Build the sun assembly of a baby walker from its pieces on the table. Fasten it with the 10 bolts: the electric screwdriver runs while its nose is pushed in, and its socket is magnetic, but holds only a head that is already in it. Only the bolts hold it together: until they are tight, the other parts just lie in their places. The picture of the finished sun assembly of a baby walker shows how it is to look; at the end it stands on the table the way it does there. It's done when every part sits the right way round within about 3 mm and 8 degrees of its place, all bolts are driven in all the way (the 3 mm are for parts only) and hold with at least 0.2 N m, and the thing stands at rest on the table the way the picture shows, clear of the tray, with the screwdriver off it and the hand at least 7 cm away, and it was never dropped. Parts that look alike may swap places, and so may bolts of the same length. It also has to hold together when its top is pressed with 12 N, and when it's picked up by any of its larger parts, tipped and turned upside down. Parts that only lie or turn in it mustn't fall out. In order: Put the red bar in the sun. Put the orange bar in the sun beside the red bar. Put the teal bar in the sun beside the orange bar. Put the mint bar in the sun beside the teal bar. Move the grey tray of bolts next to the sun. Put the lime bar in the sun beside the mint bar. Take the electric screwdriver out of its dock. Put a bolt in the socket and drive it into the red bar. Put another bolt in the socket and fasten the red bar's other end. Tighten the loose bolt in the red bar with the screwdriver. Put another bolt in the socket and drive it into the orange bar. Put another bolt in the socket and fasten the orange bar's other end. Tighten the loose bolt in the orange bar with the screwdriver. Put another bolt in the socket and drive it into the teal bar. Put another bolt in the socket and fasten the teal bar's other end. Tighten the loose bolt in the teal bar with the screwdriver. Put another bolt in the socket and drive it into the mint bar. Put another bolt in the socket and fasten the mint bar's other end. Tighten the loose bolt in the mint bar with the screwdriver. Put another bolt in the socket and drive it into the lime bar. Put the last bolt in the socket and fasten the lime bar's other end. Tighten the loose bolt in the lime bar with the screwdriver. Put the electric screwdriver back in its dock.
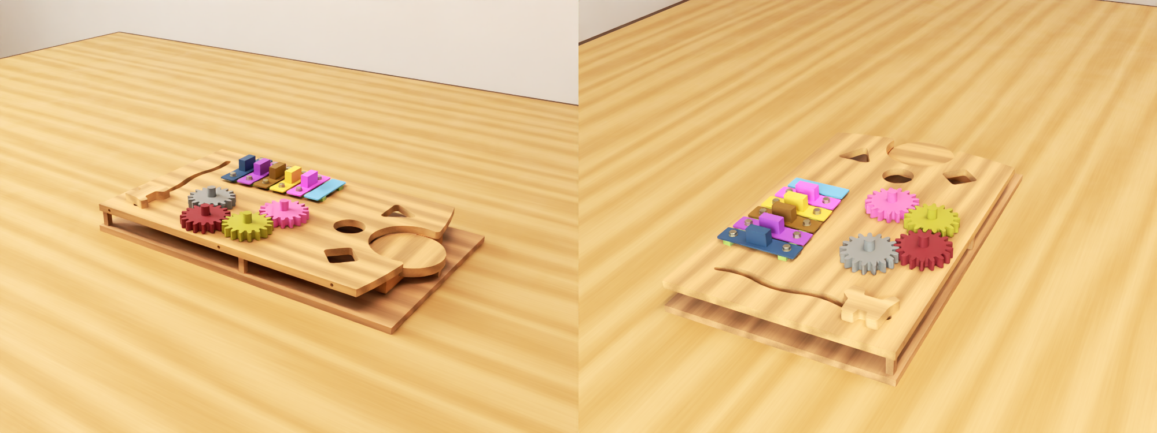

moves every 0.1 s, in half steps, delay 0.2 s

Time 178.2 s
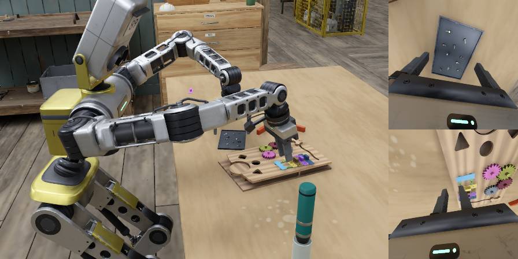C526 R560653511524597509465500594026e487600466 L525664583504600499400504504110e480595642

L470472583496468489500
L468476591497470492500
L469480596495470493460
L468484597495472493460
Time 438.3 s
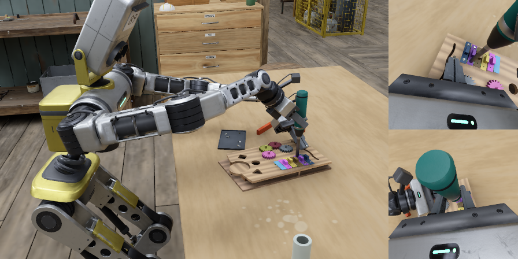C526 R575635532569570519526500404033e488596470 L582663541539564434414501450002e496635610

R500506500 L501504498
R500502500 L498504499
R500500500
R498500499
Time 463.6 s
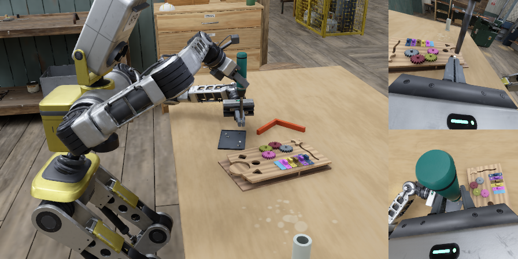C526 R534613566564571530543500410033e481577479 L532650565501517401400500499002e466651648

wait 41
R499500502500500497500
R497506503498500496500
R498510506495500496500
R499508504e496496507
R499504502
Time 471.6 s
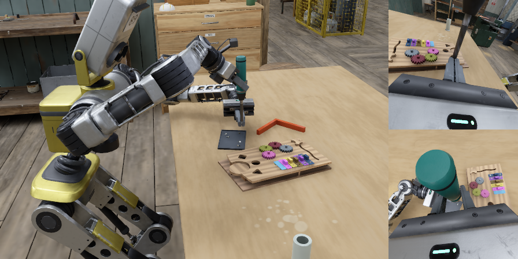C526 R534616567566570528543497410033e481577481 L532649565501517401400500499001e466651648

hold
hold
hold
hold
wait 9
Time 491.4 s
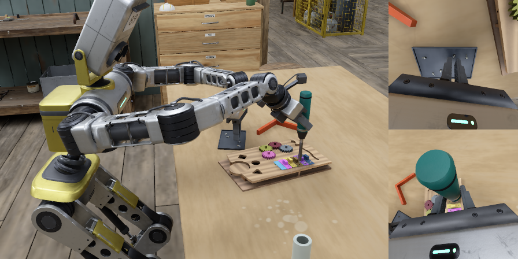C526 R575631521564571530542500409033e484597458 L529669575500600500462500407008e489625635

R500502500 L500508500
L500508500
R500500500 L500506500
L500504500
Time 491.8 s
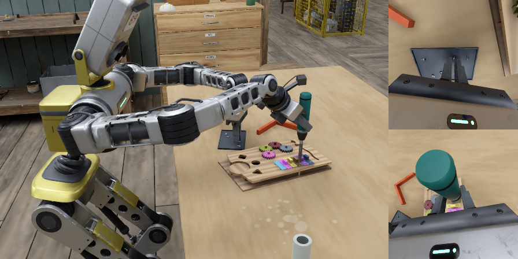C526 R575632521564571530542500409033e485598458 L529671575500600500461500408008e489626635

R500500500 L500504500
hold
R497500500 L499502502
hold
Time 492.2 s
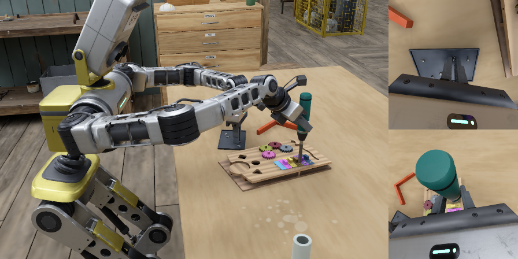C526 R575633521564571530542500409033e485598458 L529672575500600500461500408008e489627635

R500500500 L499502502500500500492
hold
R500502500 L498502499
hold
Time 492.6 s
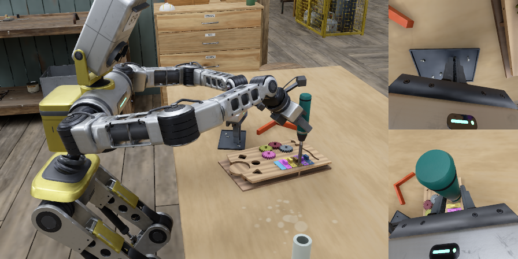C526 R575633521564571530542500409033e485598458 L529672575500600499461500408001e489627635

R500500500
hold
hold
hold
R498498499
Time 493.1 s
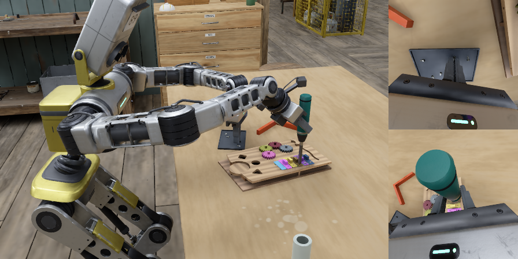C526 R575634521564571530542500409033e485598458 L529672575500600500461500408002e489627635

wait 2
R500500500
hold
R499500502
hold
R498500499
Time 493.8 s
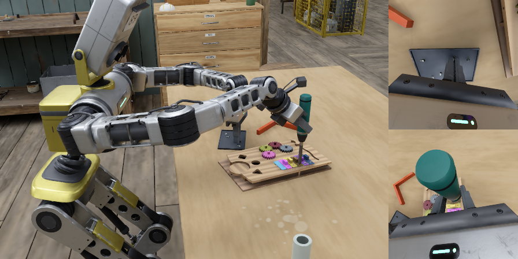C526 R575634521564571530542500409033e485598458 L529672575500600500461500408002e489627635

hold
R501500498
hold
R502500501
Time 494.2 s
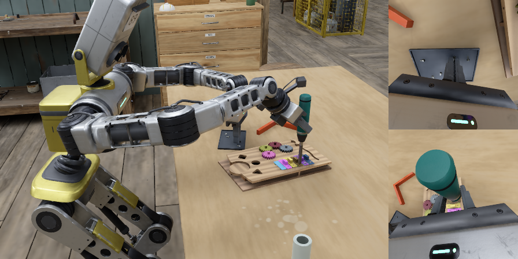C526 R575634521564570530542501409033e485599458 L529672575500600500461500408002e489627635

R500500503
hold
R500502500
hold
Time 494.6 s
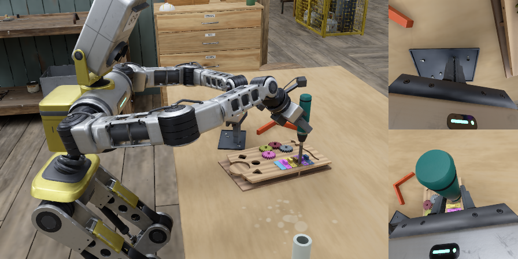C526 R575634521564571530542500409033e485598458 L529672575500600500461500408002e489627635

hold
hold
hold
R500502500
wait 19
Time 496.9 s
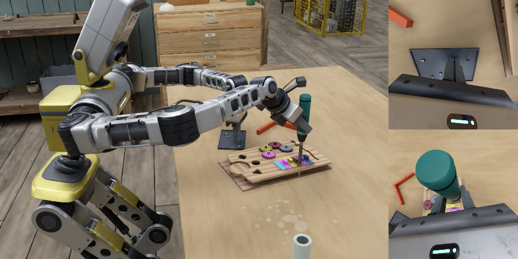C526 R575634521564571530542500409033e485599458 L529672575500600500461500408002e489627635

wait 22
L500490500
R500506500 L501474498498502499500
R500508500 L512464492490510494500
R500510500 L523466486481518489500
L538468475476520485500
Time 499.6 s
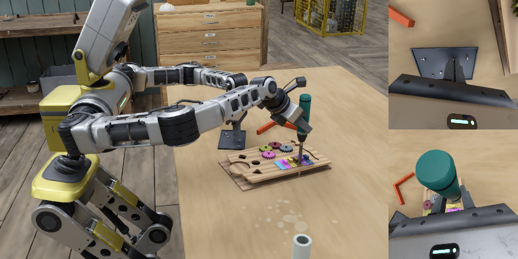C526 R575634521564571530542500409033e485599458 L529668575501600498460499408002e489625635

R500510500 L550468467476520482500
L565470459477520480500
L578474451477520480500
L584478446477520480500
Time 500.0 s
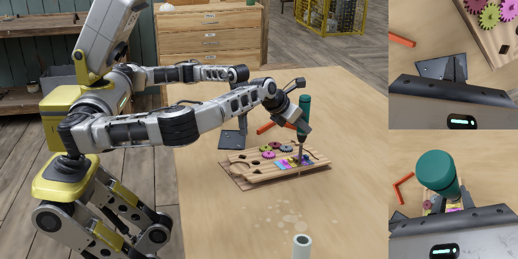C526 R575634521564570530542500409033e485599457 L539661569512597480445490417002e489624634

L586482445479518479500
L587486443479518476500
L587492443480518474500
L582498449480518474500
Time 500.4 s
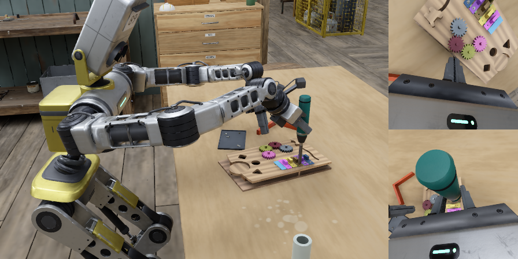C526 R575634521564570530542500409033e485599457 L557656557522590462432486428002e494625624

L573502453481516476500
L564508458481514473500
L556514461483514471500
R500506500 L541522472483514474500
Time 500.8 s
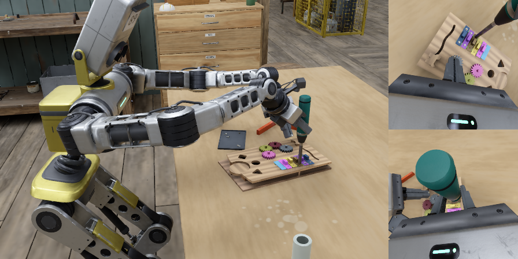C526 R575635521564570530542500409033e485599457 L574656546531579447421490440002e498628613

R500504500 L524526479484514476500
R500500500 L512526489490508484500
L504522498
R500500500 L500516500498500499500
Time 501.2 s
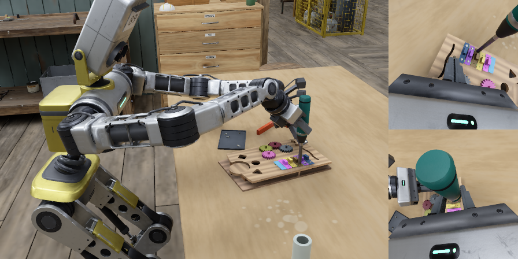C526 R575634521564570530542500409033e485599457 L581660541539565435414500449002e497634610

L500510500
L500504500
L499504502
hold
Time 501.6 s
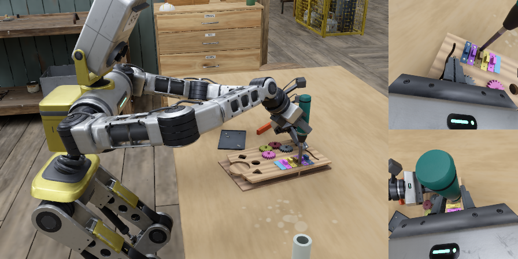C526 R575634521564570530542500409033e485599458 L582663540539564434414501449002e496635610

hold
hold
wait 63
Le503490503
L501500498e505478510
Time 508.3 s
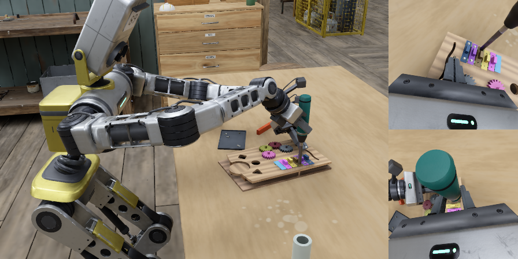C526 R575634521564570530542500409033e485599458 L582663541539564434414500449002e496636611

Le505470512
Le505470510
Le505468510
Le505468507
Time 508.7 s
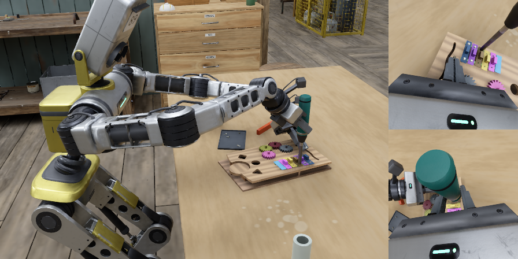C526 R575634521564570530542500409033e485599458 L582663540539564434414501449002e497630613

Le503468505
Le503468503
Le504470501
Le503472500
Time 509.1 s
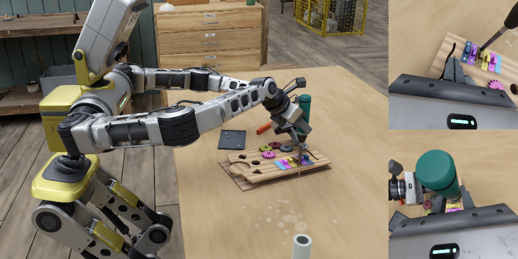C526 R575634521564570530542500409033e485599458 L582664540539564434414500449002e498623614

hold
hold
hold
L500502500
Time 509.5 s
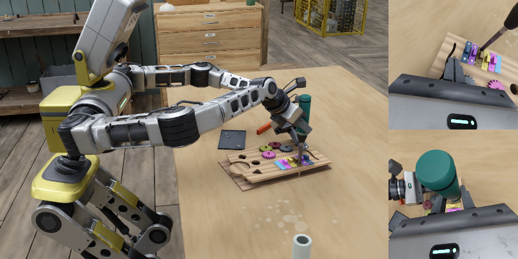C526 R575634521564570530542500409033e485599458 L582663541539564434414500449002e498619614

hold
hold
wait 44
R500502500500498500500
R500502500500496500500 L500504500
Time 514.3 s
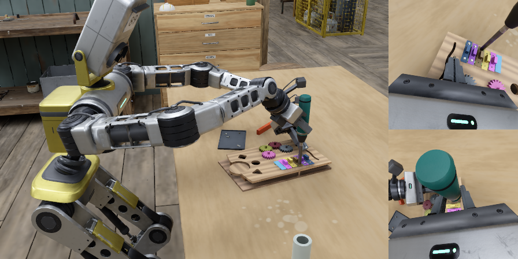C526 R575634521564570530542500409033e485599458 L582664541539564434414500449002e498620614

R500502500500494500500 L500506500
R500502500499492502500 L500506500
R500500500499492502500 L500508500
hold
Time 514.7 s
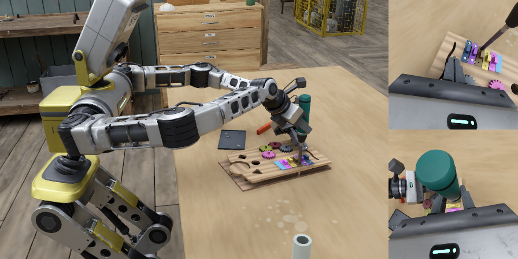C526 R575634521563570533546500411033e485600457 L582664541539564434414501449002e498620614

R501498498
R501494498
R500490500
R500486500
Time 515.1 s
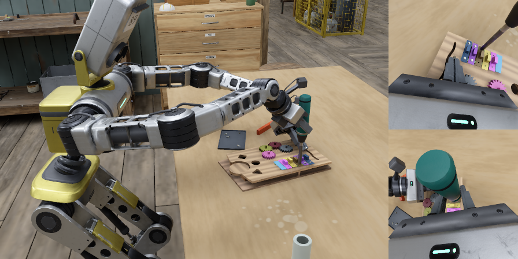C526 R575634521562571534548500412033e485600457 L582664541539563433414500449002e498620614

R498478499
R497472500
R495464506
R486454519501502498500
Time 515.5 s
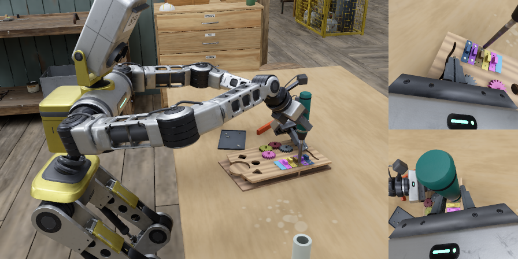C526 R574630521562571534548500412033e484599458 L582664541540563433414500449002e498620614

R472450532 L500502500
R458450545 L499488502500502500500
R448454556500502500500 L493470505497506500500
R442458563e493456520 L477454514489514498500
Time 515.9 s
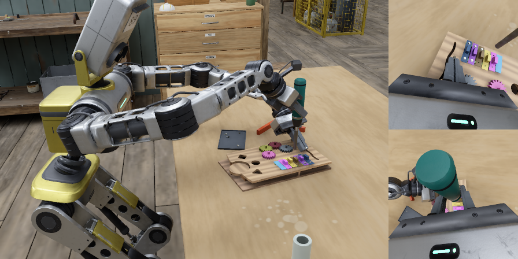C526 R569620527562571533547500412033e483592459 L582663541539564433414500450002e498620614

R442462566500502500500 L458452527480522496500
R442464566 L438460544477524496500
R442468566 L424470553480522496500
R441470565501502498500 L417478558481520494500
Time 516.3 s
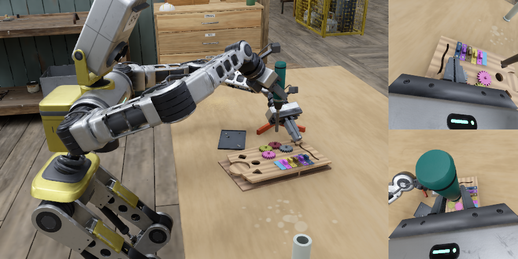C526 R556612542563571532545500411033e482584465 L573654547531554422408497462002e494621626

R439474564 L416484559480520496500
R440482562 L415488558481520497500
R444490558500502500500 L411492553483520495500e436516567
R452498551 L411494547480520496500
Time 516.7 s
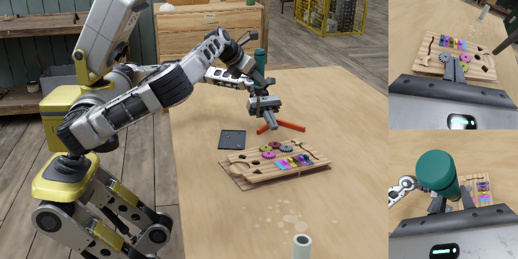C526 R541607557564570532544500410033e480577472 L552650561519540410403497478002e481626645

R462508541 L416496541477520496500
R476520527500502500500 L428498525476522495500
R488526514 L442500508477520493500
R496522505 L466502494483514495500
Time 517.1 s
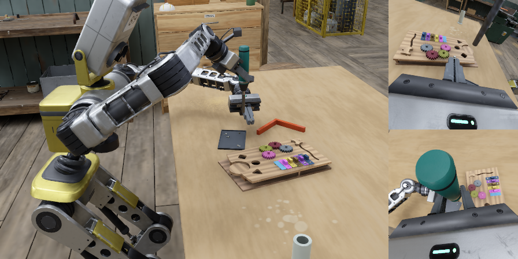C526 R534610565564570530543500410033e480575479 L535649568506524403400498493002e469630655

R499512502 L485502484489510498500
R500506500 L495502485
R500504500 L499502492
R500504500
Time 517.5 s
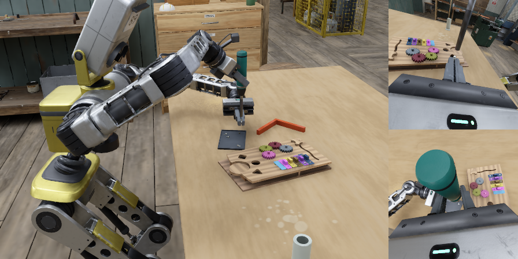C526 R534612566564570531543500410033e480576479 L532650566501517401400500499002e468634654

R500502500 L500502497
L500500497
R497498500
hold
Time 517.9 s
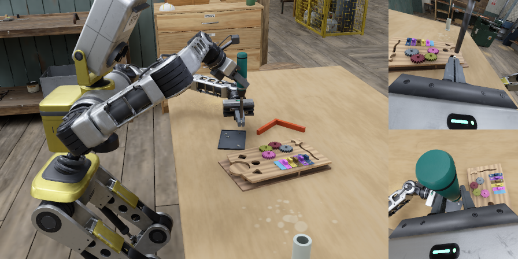C526 R534613566564570531543500410033e481576479 L532650565501517401400500499002e469634654

hold
hold
hold
hold
hold
hold
hold
R500498500
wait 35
R500500497503500497500
R497506492508500494500e496496483
